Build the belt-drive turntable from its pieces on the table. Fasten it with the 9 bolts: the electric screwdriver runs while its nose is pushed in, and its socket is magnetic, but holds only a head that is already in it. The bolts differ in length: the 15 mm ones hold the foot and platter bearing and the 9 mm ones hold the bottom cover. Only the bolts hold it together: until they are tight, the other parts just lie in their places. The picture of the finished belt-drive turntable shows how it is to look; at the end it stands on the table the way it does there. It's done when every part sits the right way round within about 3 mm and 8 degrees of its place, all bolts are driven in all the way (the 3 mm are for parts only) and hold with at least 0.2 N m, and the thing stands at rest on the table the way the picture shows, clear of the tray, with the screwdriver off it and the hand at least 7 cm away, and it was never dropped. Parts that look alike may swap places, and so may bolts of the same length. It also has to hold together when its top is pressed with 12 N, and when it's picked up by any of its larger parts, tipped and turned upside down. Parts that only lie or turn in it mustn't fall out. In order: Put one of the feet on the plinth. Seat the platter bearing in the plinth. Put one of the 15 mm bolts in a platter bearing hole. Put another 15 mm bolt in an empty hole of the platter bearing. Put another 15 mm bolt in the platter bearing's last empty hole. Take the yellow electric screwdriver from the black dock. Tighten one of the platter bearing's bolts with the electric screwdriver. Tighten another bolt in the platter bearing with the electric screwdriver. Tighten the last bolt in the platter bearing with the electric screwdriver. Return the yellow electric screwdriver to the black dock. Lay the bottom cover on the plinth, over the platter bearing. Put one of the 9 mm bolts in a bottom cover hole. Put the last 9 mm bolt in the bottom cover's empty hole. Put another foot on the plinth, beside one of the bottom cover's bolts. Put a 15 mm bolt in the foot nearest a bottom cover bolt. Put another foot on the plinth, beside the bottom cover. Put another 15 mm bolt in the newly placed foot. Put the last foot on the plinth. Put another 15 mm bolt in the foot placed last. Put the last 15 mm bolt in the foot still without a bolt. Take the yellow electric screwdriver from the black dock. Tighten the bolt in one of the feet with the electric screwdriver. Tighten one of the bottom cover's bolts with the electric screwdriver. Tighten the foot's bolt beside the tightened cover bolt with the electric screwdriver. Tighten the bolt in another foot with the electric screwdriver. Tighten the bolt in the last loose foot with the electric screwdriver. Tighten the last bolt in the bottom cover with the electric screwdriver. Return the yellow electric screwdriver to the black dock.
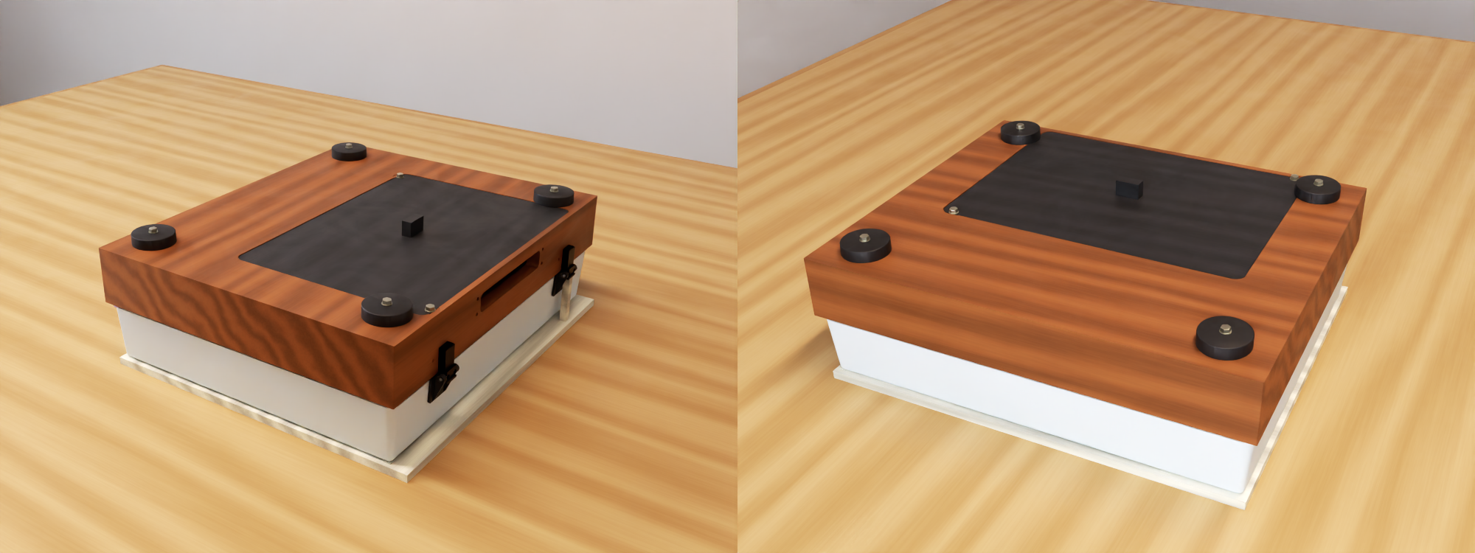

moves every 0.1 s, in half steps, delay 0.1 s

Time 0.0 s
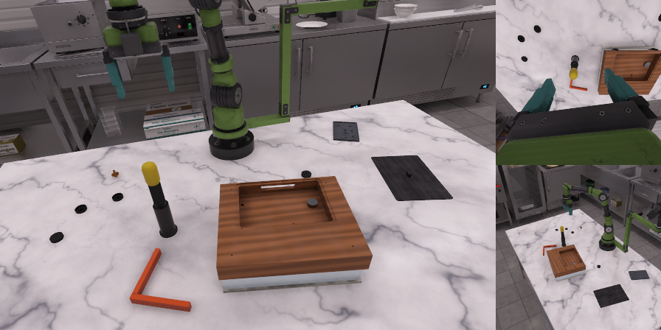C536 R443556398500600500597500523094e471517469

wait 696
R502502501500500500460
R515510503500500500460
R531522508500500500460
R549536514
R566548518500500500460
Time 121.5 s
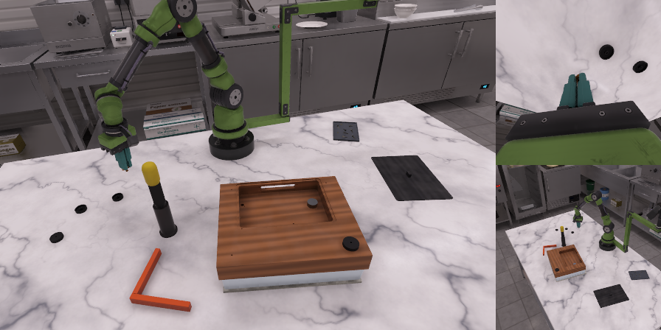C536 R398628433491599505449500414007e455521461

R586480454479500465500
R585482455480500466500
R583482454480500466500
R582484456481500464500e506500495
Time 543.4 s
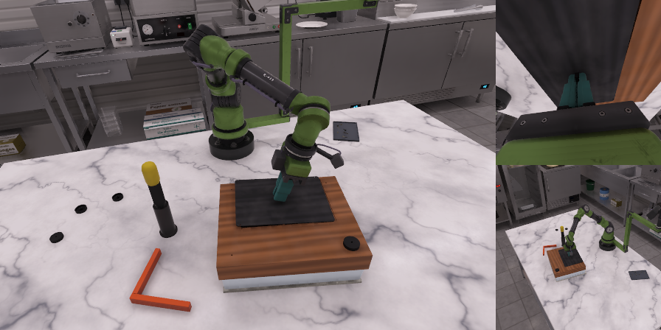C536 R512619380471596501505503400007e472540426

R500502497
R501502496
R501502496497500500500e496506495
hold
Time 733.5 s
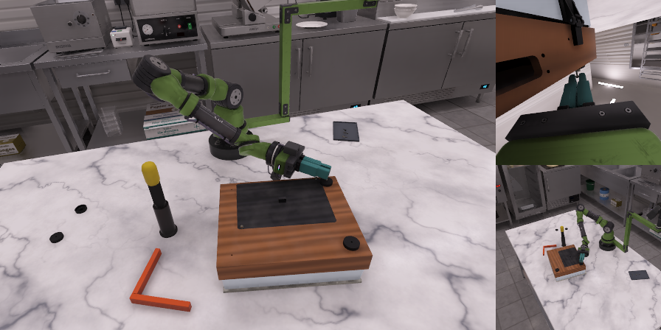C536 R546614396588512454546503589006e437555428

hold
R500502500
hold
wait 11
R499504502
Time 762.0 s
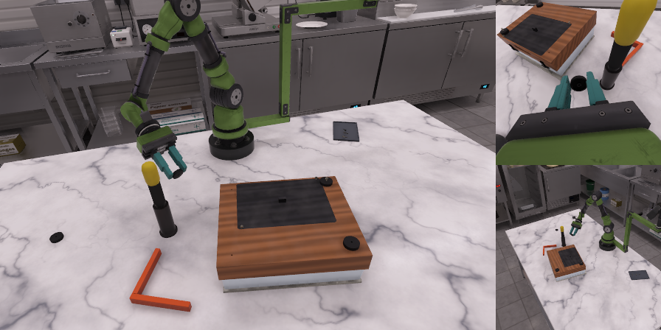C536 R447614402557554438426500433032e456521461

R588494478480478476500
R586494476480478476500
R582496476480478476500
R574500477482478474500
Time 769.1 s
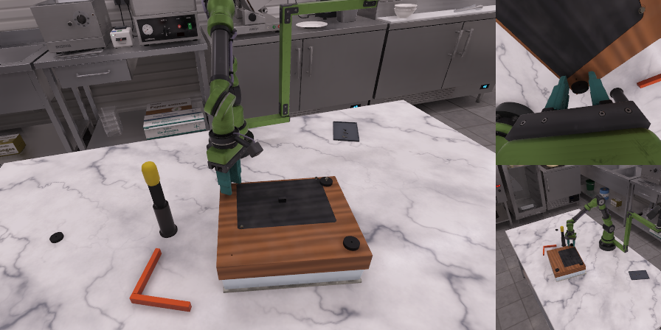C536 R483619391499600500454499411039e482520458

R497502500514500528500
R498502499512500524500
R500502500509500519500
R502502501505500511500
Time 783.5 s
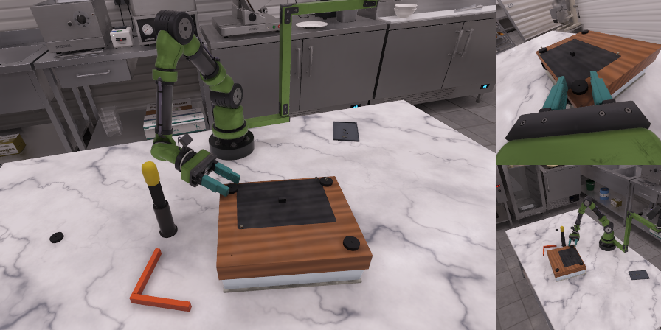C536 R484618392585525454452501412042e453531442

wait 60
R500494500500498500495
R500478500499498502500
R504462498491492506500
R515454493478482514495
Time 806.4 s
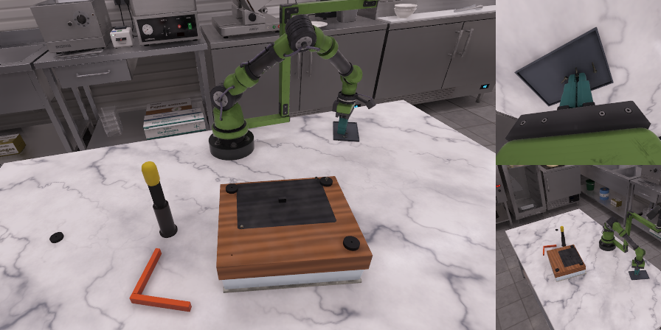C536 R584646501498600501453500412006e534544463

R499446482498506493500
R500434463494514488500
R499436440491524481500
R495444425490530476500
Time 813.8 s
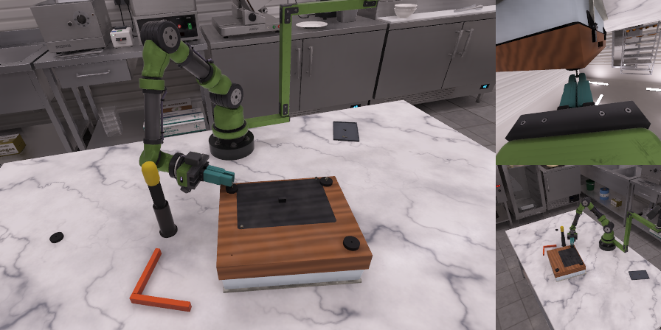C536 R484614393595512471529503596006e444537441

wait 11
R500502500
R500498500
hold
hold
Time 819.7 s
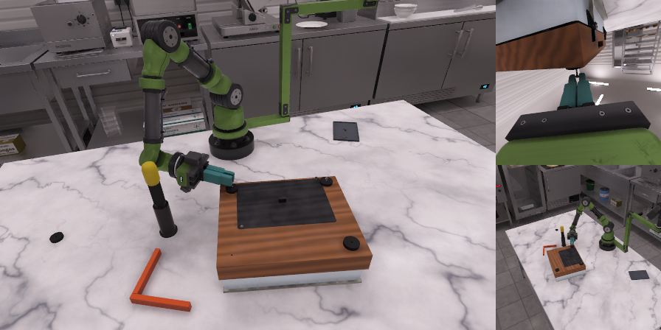C536 R484614393595513470529503596006e444536441

hold
R500504500
R500504500
R500504500
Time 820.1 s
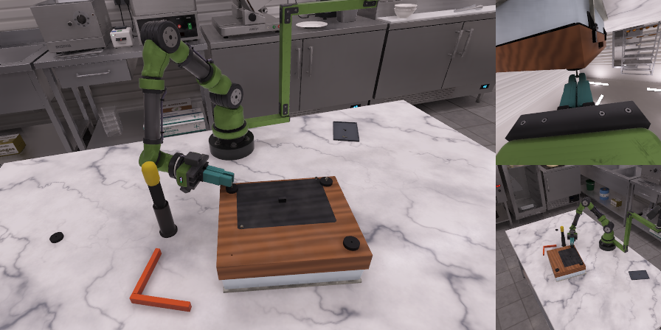C536 R484614393595513470529503596006e444537441

hold
hold
hold
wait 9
R500502500
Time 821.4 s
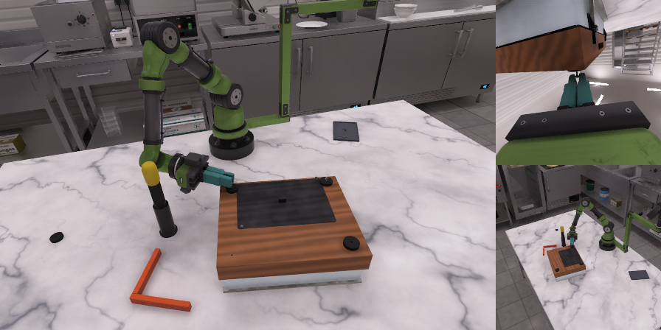C536 R484614393595513470529503596006e443537440

R500506500
R499508502
R499506502
R499506502
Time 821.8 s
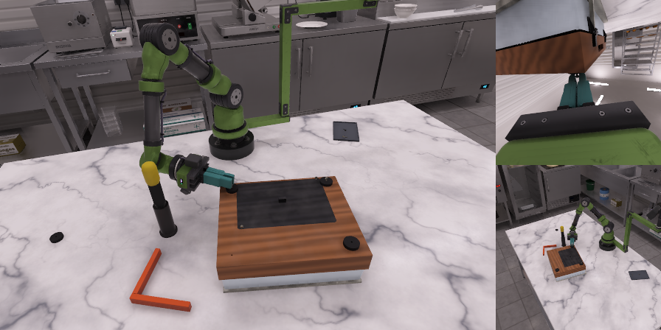C536 R484615393595513471529503596006e443538440

R500506500
hold
R500504500500500500500
hold
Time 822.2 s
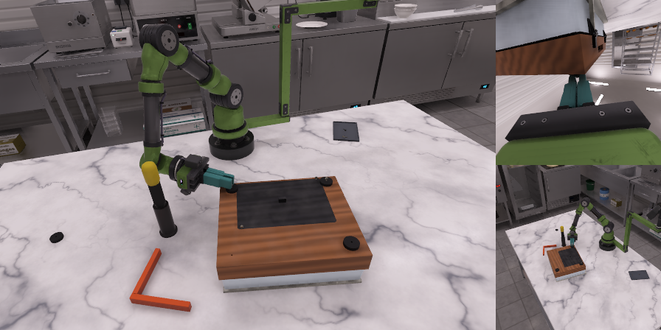C536 R484616393595512471529503596006e443538440

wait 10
R500504500502500501507
hold
hold
hold
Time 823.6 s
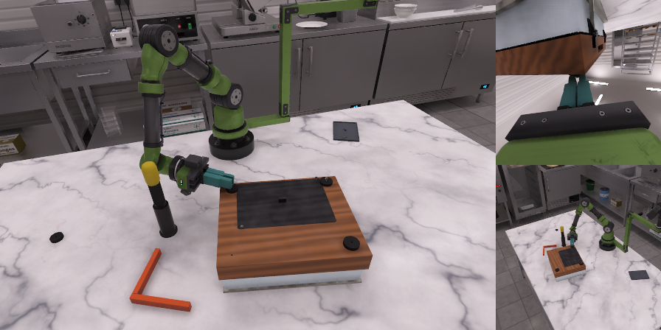C536 R484616393595512471529503596011e442538439

hold
hold
hold
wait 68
R500496500499500502533
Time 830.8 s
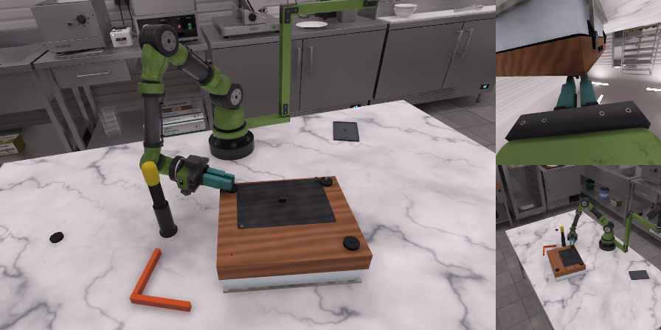C536 R484616393595512471529503596013e443538439

R500484500500500503500
R489476505502500507500
R468476514505500516500
R443482520508502523500
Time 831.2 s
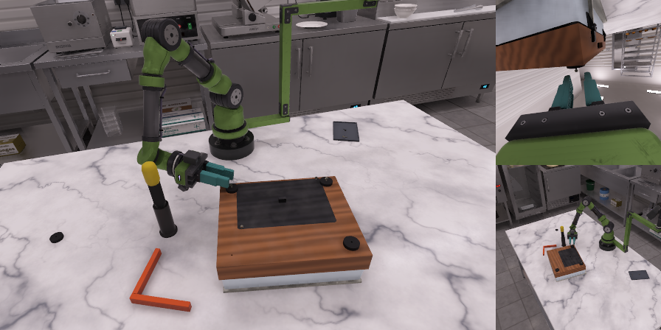C536 R483614393594515471529503596024e444536442

R422488525508504526500
R411494524508508526500e520478524
R406496521511514525500
R408496515511520525500
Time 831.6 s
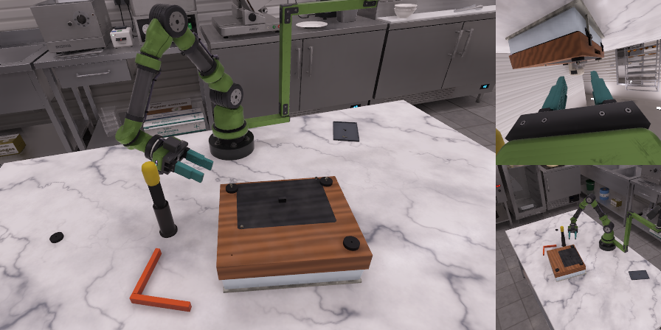C536 R468611398589533469532503595046e448529449

R411496510511526523500
R414496502511528523500
R412496495512528521500
R411494490515528521500
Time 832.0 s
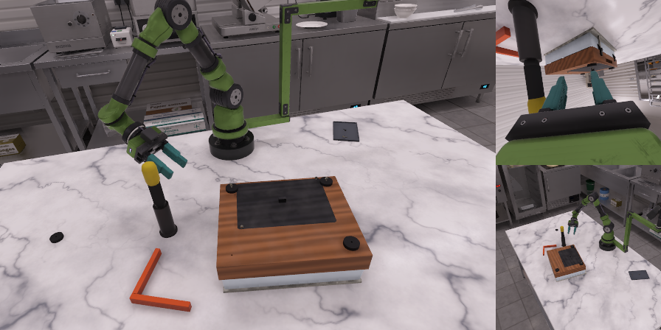C536 R446610400573553457550502587046e451525455

R410496484515530521500
R411498480516530522500
R410500474517532520500
R410502471519532519500
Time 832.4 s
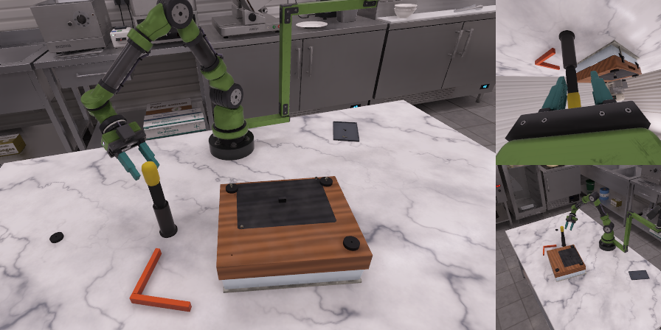C536 R427609397554568450567502574046e452524456

R410504471520532517500
R410508471521530515500
R408512470521530515500
R408518470521530515500
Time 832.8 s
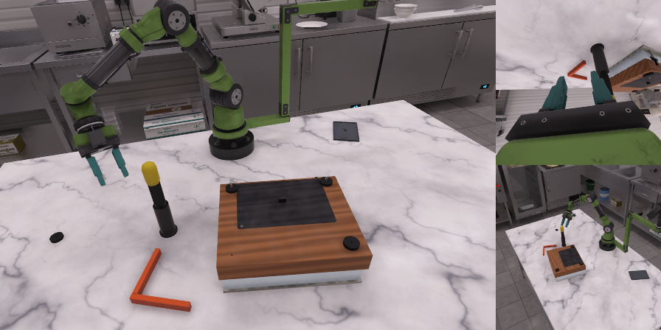C536 R408610390534581451582500557046e450527452

R408524470521530513500
R410530471522530511500
R410536474523530509500
R416538476523530509500
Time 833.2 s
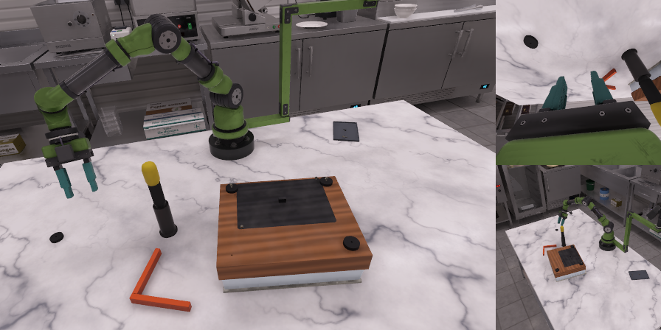C536 R391614385518589458591500540046e445535442

R423544481522528506500
R431550482521526505500
R439554485521526505500
R448556487521526505500
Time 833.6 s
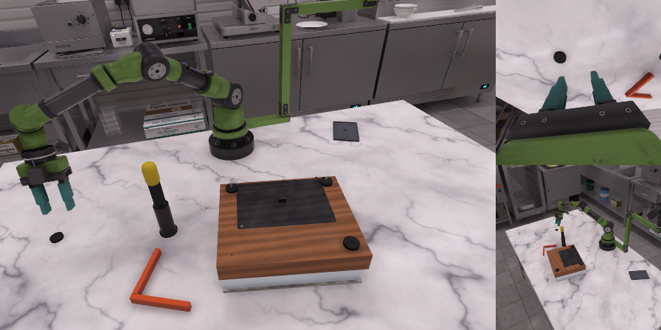C536 R372625380505596473598500519046e437549433

R457560488520524503500
R468560489517522500500
R482554494514518501500
R492544497509512501500
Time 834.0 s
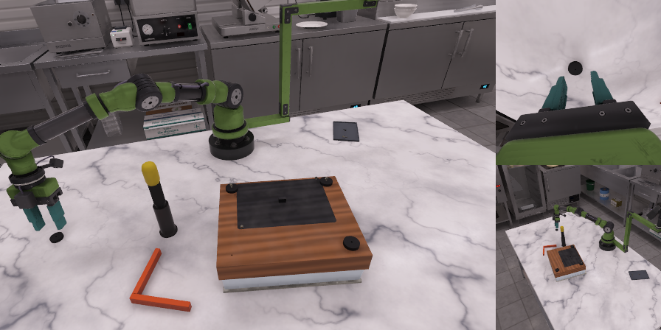C536 R364637378501599486600499502046e429567428

R496530499504506501500
R498518499
hold
hold
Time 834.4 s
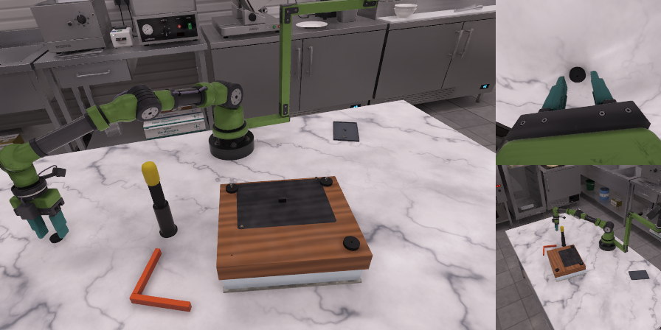C536 R364643377500599490600500498046e427573426

hold
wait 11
R500502500
R500506500
R500510500
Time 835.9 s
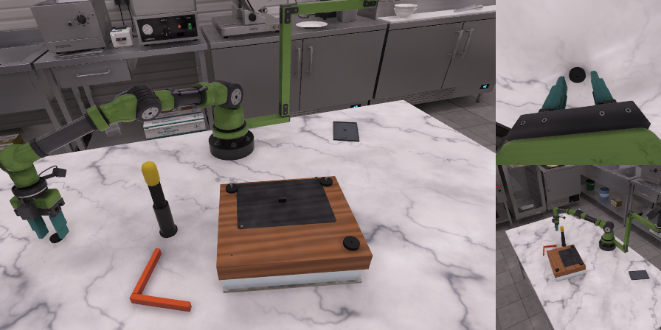C536 R364643377500599489600500498046e427573426

R500510500
R500510497
R498508499
R498506499
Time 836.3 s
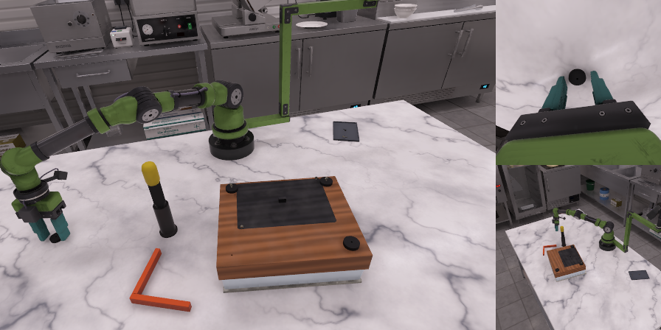C536 R364645377500599490600500498046e427575426

R500506500
R500508500
hold
R500502500
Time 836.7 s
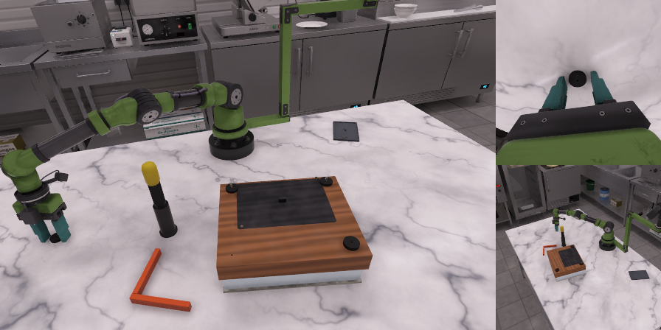C536 R363646377500599490600500498046e427575426

R500502500500500500495
hold
hold
R500502500500500500495
hold
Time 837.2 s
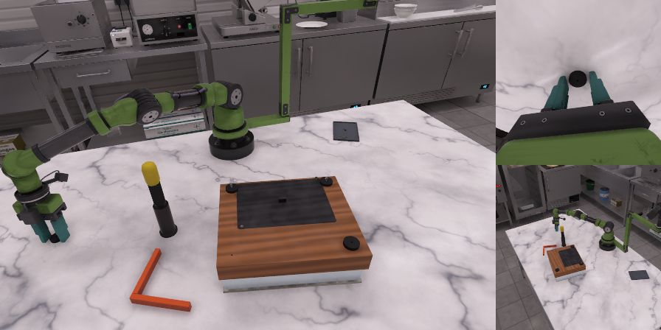C536 R363646377500599490600500498037e427575426

R500502500500500500495
hold
R500502500500500500495
hold
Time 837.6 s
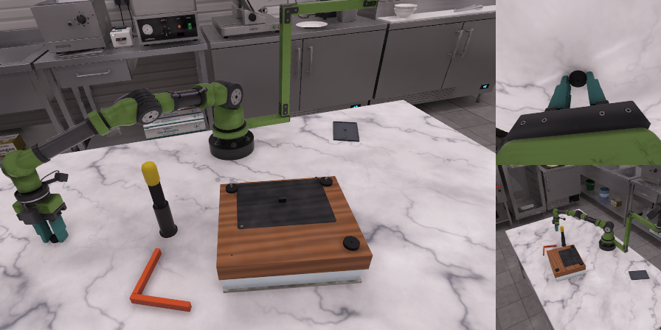C536 R363646377500599490600500498032e427576426

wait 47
R502492501
R504476501500496500500
R516458495500490500500
R541452488500480500500
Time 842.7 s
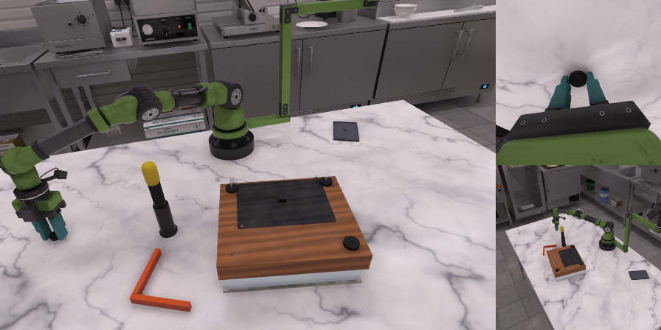C536 R364644377500599490600500499032e428574426

R567454479500472500500
R587460472500468500500
R598466467501468498500e567438489
R604470466501470498500
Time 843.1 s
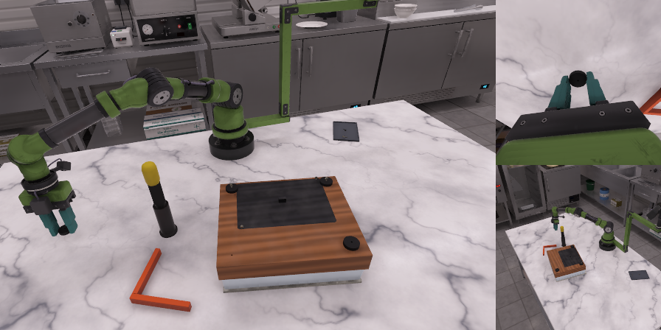C536 R379634372502599489598500520032e438562423

R604474466501470498500
R604478466500468500500
R604480466500468500500
R602480465500470500500
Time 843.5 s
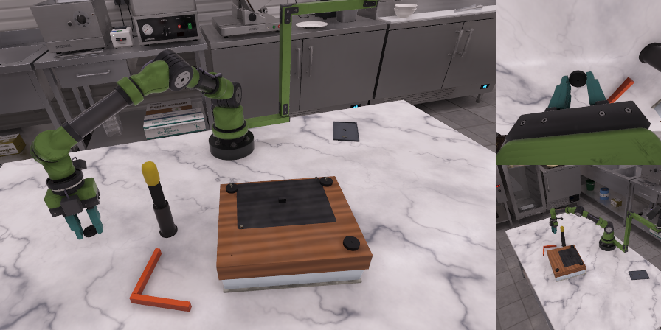C536 R401629365504599490591501542032e452552422

R600480464501468498500
R600482464501468498500
R600484461500468500500e539486501
R600484461500468500500
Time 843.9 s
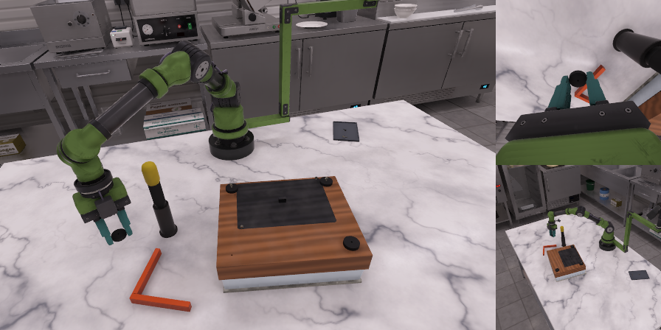C536 R420625359506599492581500559032e464547422

R599482463500466500500
R601482467501466498500
R603484471501468498500
R606484470500470500500
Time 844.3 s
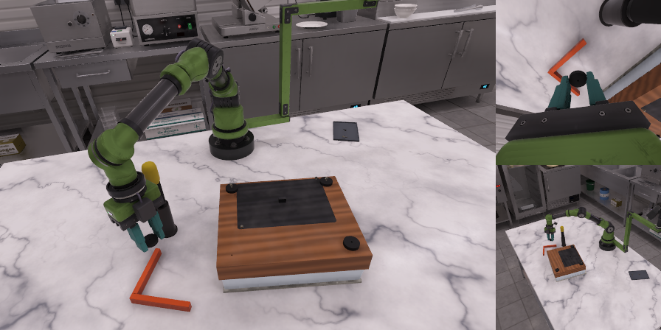C536 R444621350508599494561500579032e472546422

R606482473498468499500
R606480480498468499500
R605484485500468500500
R605488485500468500500
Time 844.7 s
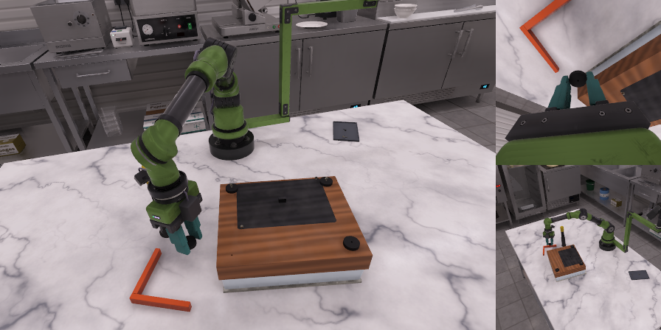C536 R464618346509599495544500590032e480546422

R594500487501470498500
R573510489501474498500e516516492
R547518490500480500500
R522520494500488500500
